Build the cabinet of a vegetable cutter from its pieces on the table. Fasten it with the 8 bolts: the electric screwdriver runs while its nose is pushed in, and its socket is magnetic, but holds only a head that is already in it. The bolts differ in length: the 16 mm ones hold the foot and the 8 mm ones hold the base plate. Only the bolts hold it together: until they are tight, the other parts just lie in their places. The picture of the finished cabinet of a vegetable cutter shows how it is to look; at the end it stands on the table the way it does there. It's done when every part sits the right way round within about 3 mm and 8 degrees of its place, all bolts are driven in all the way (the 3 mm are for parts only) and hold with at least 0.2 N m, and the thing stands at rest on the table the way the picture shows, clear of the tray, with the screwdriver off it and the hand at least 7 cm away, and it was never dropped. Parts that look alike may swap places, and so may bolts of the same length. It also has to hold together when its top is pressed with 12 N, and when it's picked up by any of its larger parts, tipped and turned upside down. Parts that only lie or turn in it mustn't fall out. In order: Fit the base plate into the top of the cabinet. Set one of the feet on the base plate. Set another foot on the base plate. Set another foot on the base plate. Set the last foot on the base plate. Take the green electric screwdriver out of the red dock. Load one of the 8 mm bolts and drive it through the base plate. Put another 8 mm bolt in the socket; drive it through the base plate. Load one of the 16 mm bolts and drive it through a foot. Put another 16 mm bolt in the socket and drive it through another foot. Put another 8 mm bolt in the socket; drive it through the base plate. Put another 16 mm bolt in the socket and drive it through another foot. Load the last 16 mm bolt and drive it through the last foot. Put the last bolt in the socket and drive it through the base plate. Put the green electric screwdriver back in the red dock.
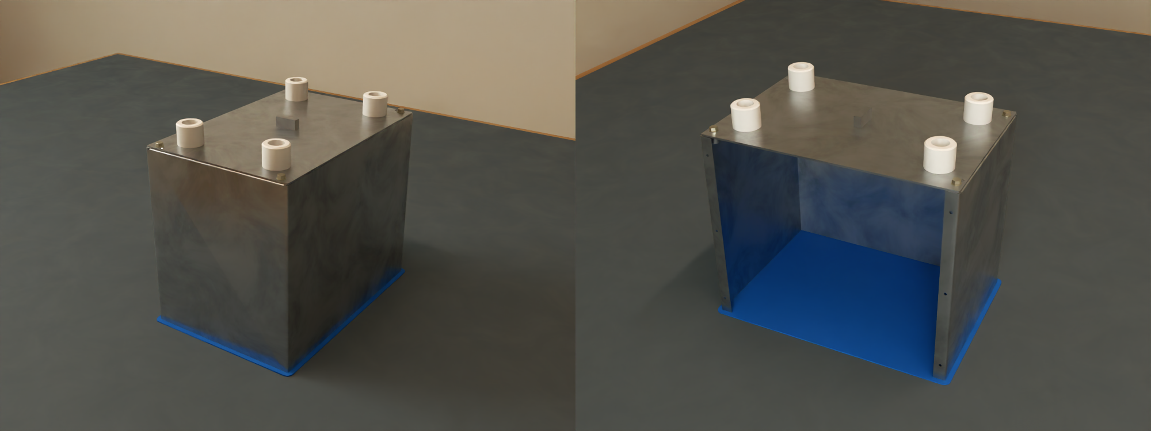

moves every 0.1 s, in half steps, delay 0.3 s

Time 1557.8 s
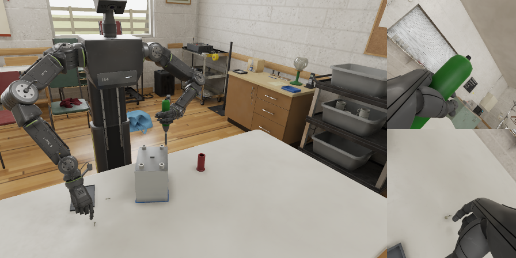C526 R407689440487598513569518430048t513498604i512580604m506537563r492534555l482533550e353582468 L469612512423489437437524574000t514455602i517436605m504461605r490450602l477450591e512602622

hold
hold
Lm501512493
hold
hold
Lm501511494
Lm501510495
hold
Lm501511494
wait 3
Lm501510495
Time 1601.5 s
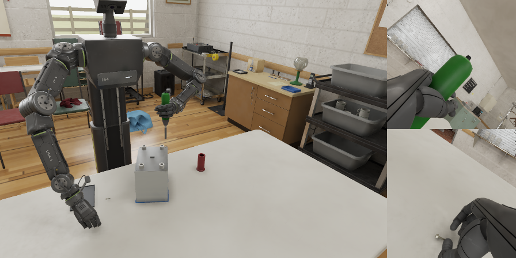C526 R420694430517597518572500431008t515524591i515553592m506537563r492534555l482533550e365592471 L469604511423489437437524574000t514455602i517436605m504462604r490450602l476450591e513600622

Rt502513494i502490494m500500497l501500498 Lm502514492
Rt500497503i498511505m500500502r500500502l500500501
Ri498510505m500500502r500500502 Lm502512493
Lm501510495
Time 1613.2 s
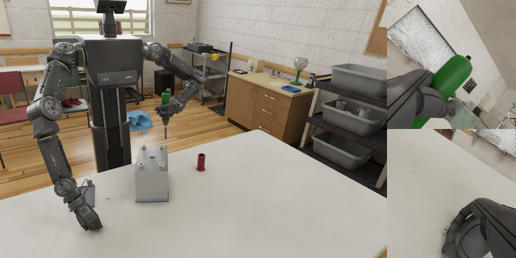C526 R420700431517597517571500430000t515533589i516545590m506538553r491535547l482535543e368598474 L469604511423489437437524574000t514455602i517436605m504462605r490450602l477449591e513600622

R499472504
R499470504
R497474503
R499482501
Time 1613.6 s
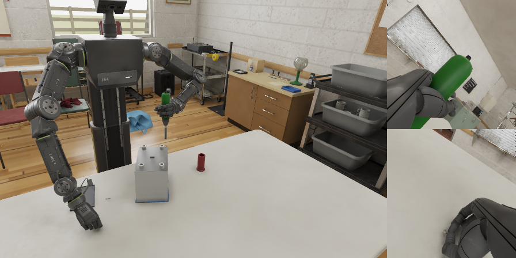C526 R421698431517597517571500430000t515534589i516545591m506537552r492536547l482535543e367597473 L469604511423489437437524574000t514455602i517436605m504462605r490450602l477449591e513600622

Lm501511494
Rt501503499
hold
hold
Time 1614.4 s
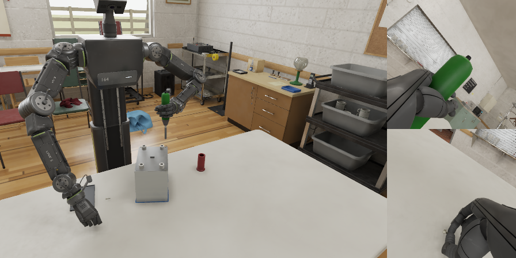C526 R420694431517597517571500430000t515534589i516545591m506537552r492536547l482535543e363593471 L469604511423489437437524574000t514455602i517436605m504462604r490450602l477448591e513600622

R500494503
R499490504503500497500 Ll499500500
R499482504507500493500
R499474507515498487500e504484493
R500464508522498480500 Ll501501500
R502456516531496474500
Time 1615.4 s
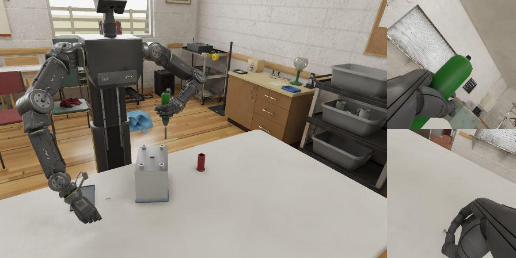C526 R421689433527592528572500430000t515534589i516545591m506537552r492536547l482535543e363589469 L469604511423489437437524574000t514455602i517436605m504462604r490450602l476448591e513600622

R510428547538496467500 L474480472496508501500
R512426551539494466500 L457468452494512503500
R513424552539494466500 L439454434490516504500
R516426552539494466500 L424444423489518503500
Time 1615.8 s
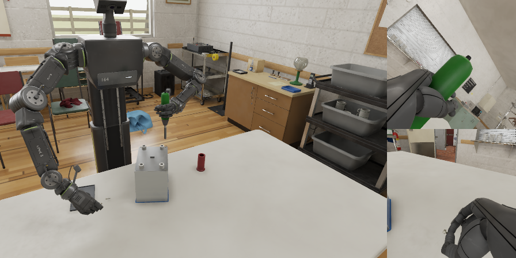C526 R423680438539580544573502432000t515534589i516544591m506537552r492536547l482535543e358587469 L468604511423489438437524574000t514455602i517436605m504462604r490450602l476448591e513601621

R516428552539496466500 L417438419487518504500
R517430551539496466500 L414436416489518503500l501501500
R515434548539496466500 L413436415489518506500
R515438545539496466500 L412438413489518506500
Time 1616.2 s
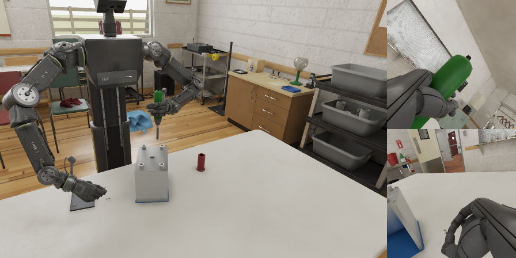C526 R425667447551561561576502434000t515534589i516544591m506537552r492536547l482535543e352585469 L461598503419484444442526577000t514455602i517436605m504462604r490450602l476448591e510609610

R513444541538496467500 L412444413489520506500
R513450535535496467500 L414454416486522506500
R510460527532496470500 L426466424486522506500
R507470518528496474500 L441480443487520504500
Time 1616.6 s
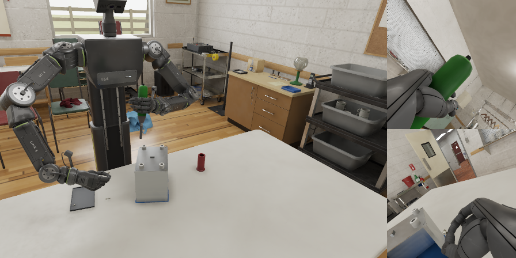C526 R429654456559532574578502437000t515534589i516544591m506537552r492536547l482535543e349585469 L445587487414477456450530581000t514455602i517436605m504462604r490450602l477449591e503617590

R504480513520498483500 L463490464490514502500
R503488508511500489500 L480496483494510500500
R503492508506500494500 L491498497
hold
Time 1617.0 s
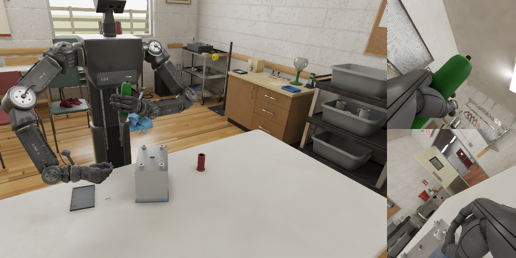C526 R430646460561507579579501439000t515534589i516544591m506537552r492536547l482535543e350588471 L432581474410469469459535584000t514455602i517436605m504462604r490450602l477449591e501612568

hold
hold
hold
hold
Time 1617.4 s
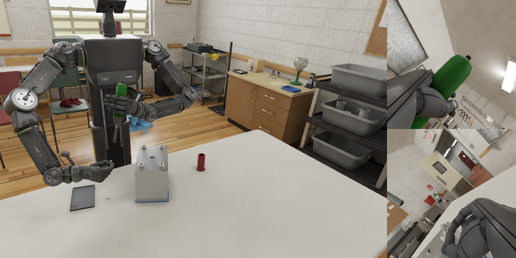C526 R431645461561500580580500439000t515534589i516544591m506537552r492536547l482535543e351590471 L429581471409468474463537585000t514455602i517436605m504462604r490450602l477449591e502608563

R500498503
hold
hold
hold
hold
L500496503499500499500
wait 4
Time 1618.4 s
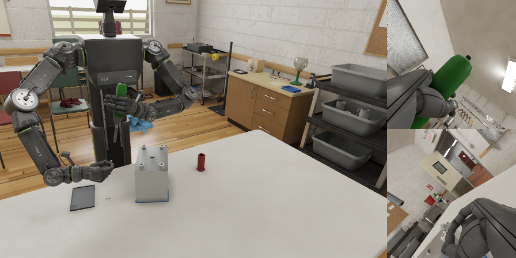C526 R431645461561500580580500439000t515534589i516544591m506537552r492536547l482535543e351590471 L430581471409468474463537585000t514455602i517436605m504462604r490450602l477449591e502608563

hold
hold
hold
hold
Ri500496498
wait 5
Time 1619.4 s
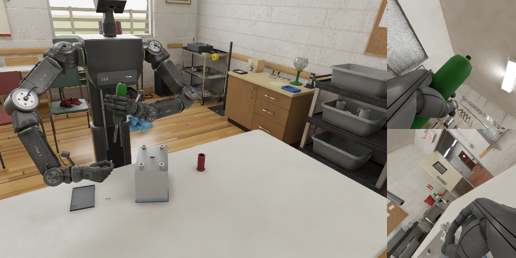C526 R431645461561500580580500439000t515534589i516544591m506537552r492536547l482535543e351590471 L429581471409468474463537585000t514455602i517436605m504462604r490450602l477449591e502608563

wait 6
L499500504
R500498503500500497500 L496510501499506499500
R501498501500500494500 L494526500497512497500
R503498503503498489500 L491550497496526493500
R504498501504498487500 L491570497494534492500
R504500504504498487500e516530510 L490574499496538490500m501511494
R503498503504498490500 L492568500496534490500
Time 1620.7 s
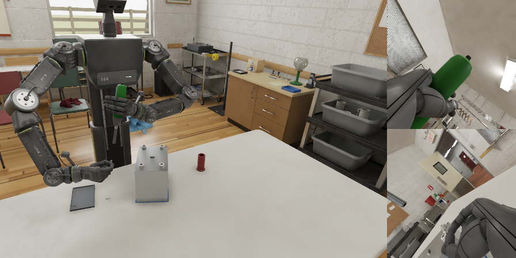C526 R431644461561499580580499439000t515534589i516544591m506537552r492536547l482535543e351590471 L429582471408468476465538586000t514455602i517436605m504462604r490450602l477449591e502607561

L494546503
L496524504m501512494
L499508504
L499500504499502499500m501511494
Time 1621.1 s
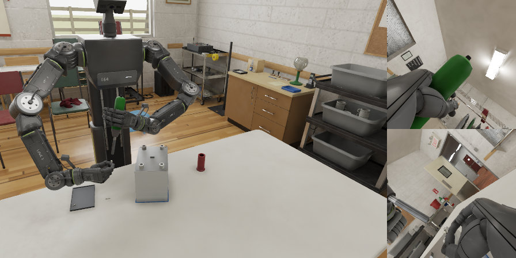C526 R431645461559493580580495440000t515534589i516544591m506537552r492536547l482535543e353594473 L427594471404471495483541590000t514455602i517436605m504462604r490450602l477449591e502599553

L500498503m501511494
hold
hold
hold
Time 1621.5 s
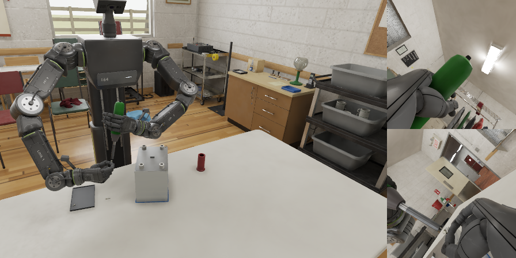C526 R431644461559492580580495441000t515534589i516544591m506537552r492536547l482535543e353595473 L427598471404473499488542590000t514455602i517436605m504462605r490450602l477449591e501598551

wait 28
R500496503499502501500
R500496503496504501500
R500494503493508504500
R500494503492512506500
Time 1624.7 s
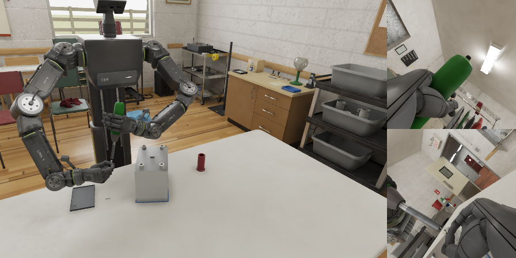C526 R431644461559492580580495441000t515534589i516544591m506537552r492536547l482535543e353595473 L427598471404473500488542590000t514455602i517436605m504462604r490450602l477449591e501598551

R499494504492512506500
R499494504494510506500
R499494504496504504500t500505497
R500494503497498503500
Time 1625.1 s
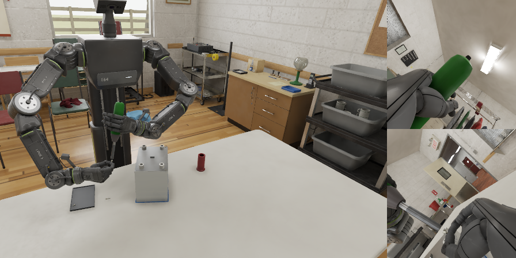C526 R431644461561494579579494439000t515534589i516544591m506537552r492536547l482535543e351593472 L427598471404473500488542590000t514455602i517436605m504462604r490450602l477449591e501598551

R501492504499494501500
R503492503501492501500
R501492504501492501500
R501492504501492501500
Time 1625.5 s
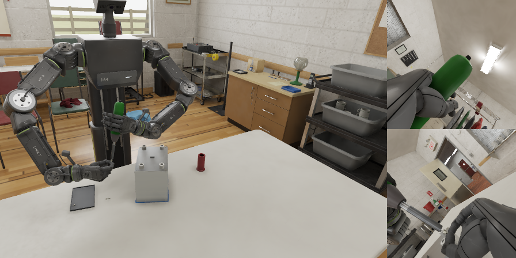C526 R431644461565499576576495435000t515534589i516544591m506537552r492536547l482535543e348591472 L427598471404473500488542590000t514455602i517436605m504462604r490450602l477449591e501598551

R501492504501492501500
hold
R501494504500498500500
R501496504499504499500i501496498
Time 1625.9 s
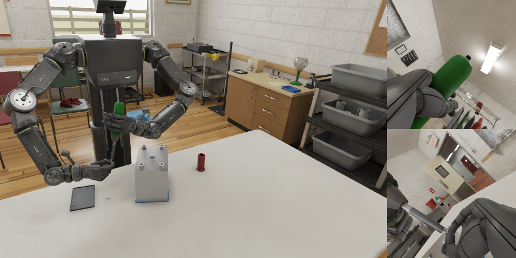C526 R431643461561499579579496439000t515534589i516544591m506537552r492536547l482535543e349591472 L427598471404473500488542590000t514455602i517436605m504462604r490450602l477449591e501598551

hold
R500496503500500500500
Rt501504498
hold
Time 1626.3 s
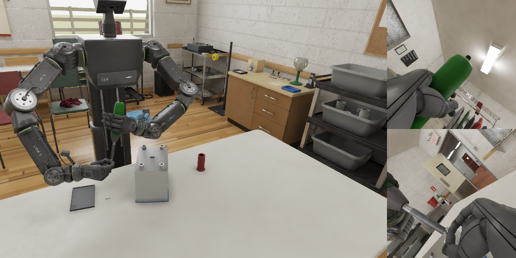C526 R432642461560499580580496440000t514534589i516544591m506537552r492536547l482535543e350590471 L427598471404473500488542590000t514455602i517436605m504462604r490450602l477449591e501598551

R501498504
hold
hold
hold
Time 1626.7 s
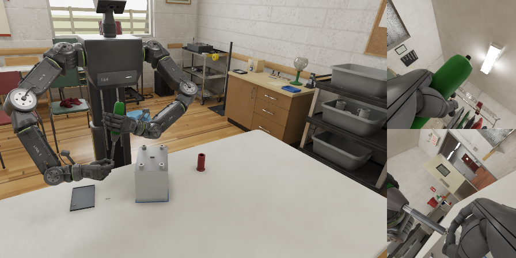C526 R431642461560499580580496440000t514534589i516544591m506537552r492536547l482535543e349590471 L427598471404473500488542590000t514455602i517436605m504462604r490450602l477449591e501598551

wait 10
Rt502504498
hold
R500500503
R500504503
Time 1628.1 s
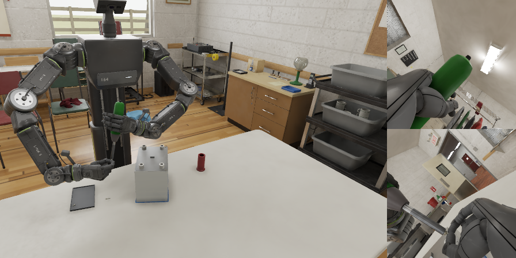C526 R432642461560499580580496440000t514534589i516544591m506537552r492536547l482535543e350590471 L427598471404473500488542590000t514455602i517436605m504462604r490450602l477449591e501598551

R500506503
R500506503i501495497
R500504503
R500502503
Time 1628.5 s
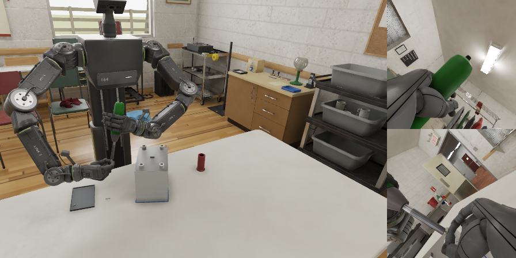C526 R431642461560499580580496440000t515534589i516544591m506537552r492536547l482535543e350590471 L427598471404473500488542590000t514455602i517436605m504462604r490450602l477449591e501598551

hold
hold
hold
hold
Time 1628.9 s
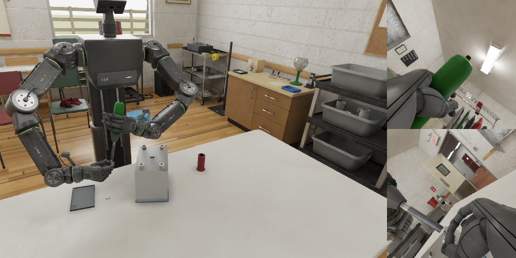C526 R431643461560498580580496440000t516534589i517544591m506537552r492536547l482535543e350591472 L427598471404473500488542590000t514455602i517436605m504462604r490450602l477449591e501598551

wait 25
R499498504503502503500
R499498504507504504500
R499498504510506507500
R499496504513508507500
R500496503514508508500
R500496503513508507500
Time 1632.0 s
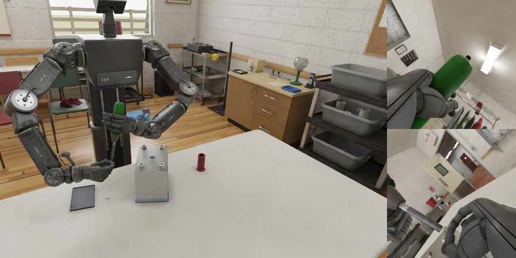C526 R431644461561498579579499439000t516534589i517544591m506537552r492536547l482535543e350591472 L427598471404473500488542590000t514455602i517436605m504462604r490450602l477449591e501598551

R500496503510506507500
R501496504507504504500
R501494504504498504500
R501492504503494503500
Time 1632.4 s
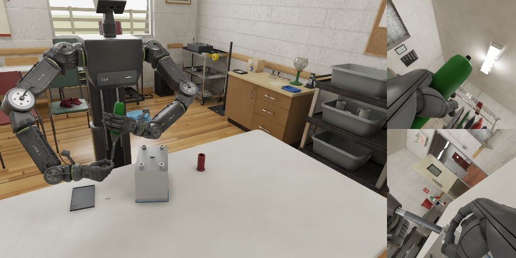C526 R431643461565494576576507436000t516534589i517544591m506537552r492536547l482535543e348590472 L427598471404473500488542590000t514455602i517436605m504462604r490450602l477449591e501598551

R501492504503490503500t501504498
R503492506
R501494507500498500500
hold
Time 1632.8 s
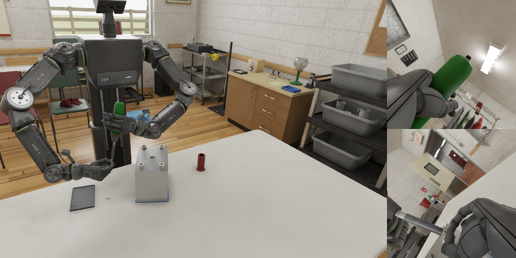C526 R431643461564494576577510436000t516534589i517544591m506537552r492536547l482535543e347589471 L427598471404473500488542590000t514455602i517436605m504462604r490450602l477449591e501598551

R499496504
hold
hold
hold
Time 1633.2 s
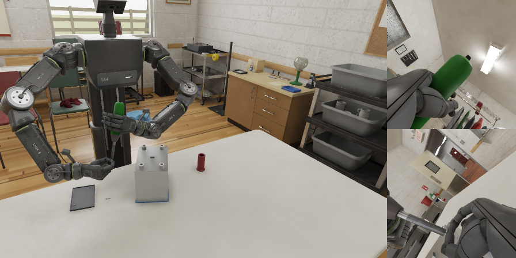C526 R432642461563493577578511438000t516533590i517544591m506537552r492536547l482535543e347588471 L427598471404473500488542590000t514455602i517436605m504462604r490450602l477449591e501598551

hold
hold
hold
hold
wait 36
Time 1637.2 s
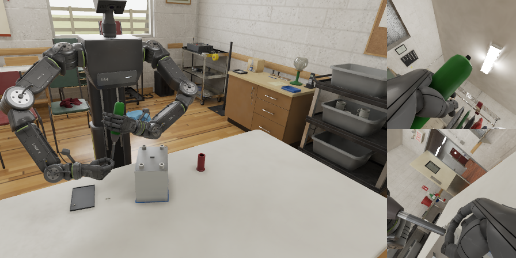C526 R431642461563493577578511438000t516533590i517544591m506537552r492536547l482535543e347588471 L427598471404473500488542590000t514455602i517436605m504462604r490450602l477449591e501598551

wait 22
R500500503t501504499
Rt501501500i500498499
Rt500499500i500501500
R501498504
Rt500498500i500503500
Rt500497500i500504500 Lm501510495
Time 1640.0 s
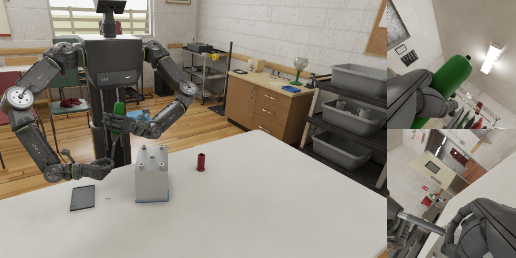C526 R431642461563493577578511438000t516533590i517544591m506537552r492536547l482535543e347588471 L427598471404472500488542590000t514455602i517436605m504462604r490450602l477449591e501598551

Rt499496500i499505500m500499503r500500501l500499502
Ri499504500m500499505r500499503l500498503
R500498503i499503501r500497504l501498505 Lm501511494
Rt499498501i499502501m499500505r500499505l500500503
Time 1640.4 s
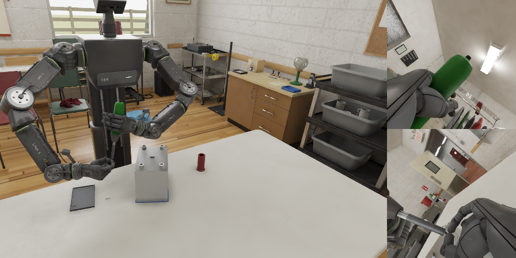C526 R432642461563493577578511438000t516532590i517547591m506537552r492536547l482535543e347589471 L427598471404472500488542590000t514455602i517436605m504462604r490450602l477449591e501598551

Rm499500505l500500503
Rr500500503 Lm501510495
Rm500500503
R499498501r500500502l500500501
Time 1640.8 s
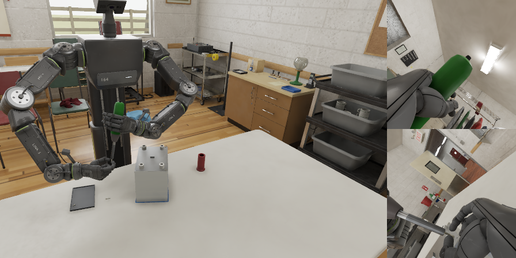C526 R432642461563493577578511438002t515528590i516551592m506536558r492534551l482533547e347589471 L427598471404473500488542590000t514455602i517436605m504462604r490450602l477449591e501598551

R499500499l501499501 Lm501512494
R493506493 L500496506
R486510486497498500500r500500501 L500492506m501511494
R481514479493494501500 L501482507m501511494
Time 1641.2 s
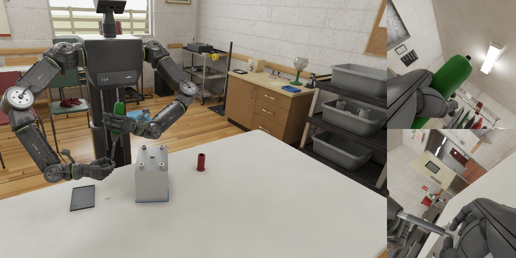C526 R431642461563493577578511438004t515527591i515552592m505536562r492534554l482533549e347589471 L427598471404473500488542590000t513455602i517436605m503462604r490450602l477449591e501598551

R479516476486490503500t500498500i499502500 L504472510499498499500
R481516479476486504500t499492500i498508500 L511460517501494499500m501510495
R486514486469482506500t499488500i498513499 L521454527504486496500
R487514493463478506500t497485501i498516500 L539458543507476496500m501511494
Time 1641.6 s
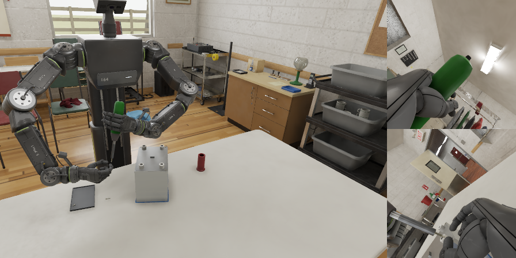C526 R429644458562495579579510439004t515527591i515552592m505536562r492534556l482532550e349590471 L427597471404473500488542590000t514455602i517436605m504462604r490450602l477449591e501598551

R489514497460474506500t499484506i499517507 L554468562511468494500m502512493e552522601
R487516502458474506500t499484511i499515513e523502497 L574486579513462496500
R487520502458474506500t500488511 L587498591514460494500m501511494
R483524503458474506500i500505505 L594514598514458494500m502513493
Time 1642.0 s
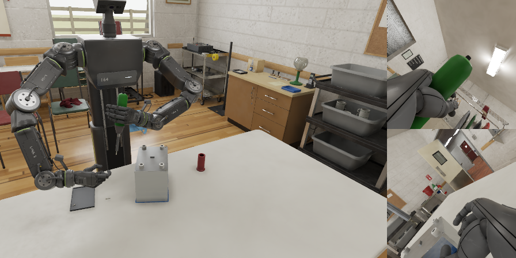C526 R426648455553511584584502446025t513514592i513566592m505536562r492534556l482532550e352590471 L431591475404474490480539590000t513455602i517436605m504462604r490450602l477449591e507598557

R482528504458474506500 L596524600514460494500e523516662
R482530504458474506500t500498500 L594534598514460494500m501511495
R483532506458474506500t500499500 L590540594514458494500m501510495
R483534509458472506500 L577546581514458494500e500484623
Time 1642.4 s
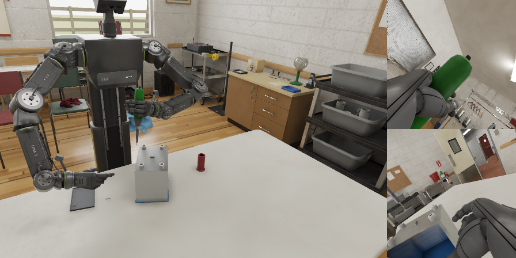C526 R424652455541530586591495458046t512500603i512580604m505536562r492534556l482532550e356590470 L443590486407478469463533587000t513455602i517436605m503462604r490450602l477449591e514604581

R483534511458472506500 L563550567513460496500
R483536511458474506500 L541548546511468497500m501510495
R483538511458474506500 L523542528507478499500
R482540513458474506500 L510530513504488499500
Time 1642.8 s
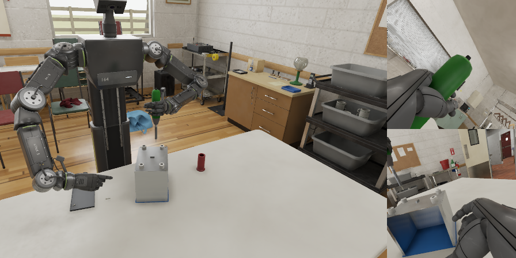C526 R420659456525554580597489477047t512498604i512581604m505536562r492534556l482532550e358589469 L460598502419486444442527577000t513455602i517436605m504462604r490450602l477449591e515603607

R482540516459474507500 L504518504m501511494
R482542516459474507500
R483542517458474506500
R483542517458472506500e490492499 Lm501510495
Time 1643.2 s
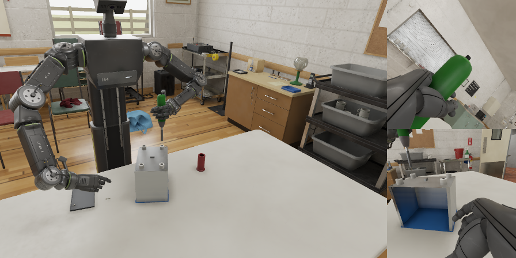C526 R417666457512572568599489494047t512498604i512581604m505536562r492534556l482532550e358587469 L465605506426489434433525570000t513455602i517436605m503462604r490450602l477449591e514602615

R485538516458472506500
R486536514458474506500
R487534513458474506500 Lm501511494
R490534513458474506500e496490499
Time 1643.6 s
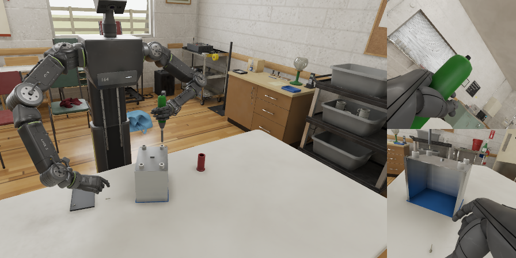C526 R414674459500587550599494511047t512498604i512581604m505536562r492534556l482532550e356584468 L465606506426489433433524570000t513455602i517436605m504462604r490450602l477449591e514603615

R490532513458474506500
R493530513458474506500 Lm501510495
R493530513458474506500e507490496
R493528513460476506500
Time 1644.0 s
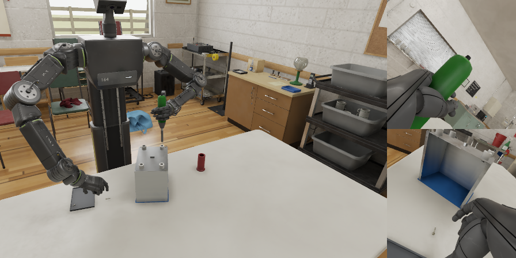C526 R412681460491596527596502527047t512498604i512581604m505536562r492534556l482532550e355583467 L465605506426489433433524570000t513455602i517436605m504462604r490450602l477449591e514603615

R494524509466478503500e507498499
R496518507475484503500 Lm501511494
R497514506483490503500e504506501
R499510504
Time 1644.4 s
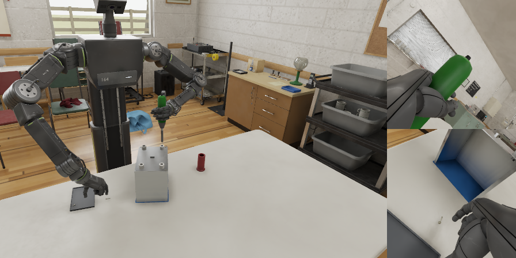C526 R410686461485599502591513538047t512498604i512581604m505536562r492534556l482532550e355581467 L465605506426489433433524570000t513455602i517436605m503462604r490450602l477449591e514603615

Lm501510495l500501500
R500502503 L497498503501500499500
hold
hold
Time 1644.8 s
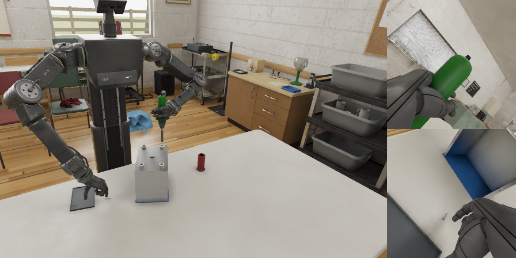C526 R410688461484598492589518542047t512498604i512581604m505536562r492534556l482532550e356581467 L465606506426489433433524570000t514455602i517436605m504462604r490450602l477449591e514603615

Lm501511494
hold
hold
Lm501510495
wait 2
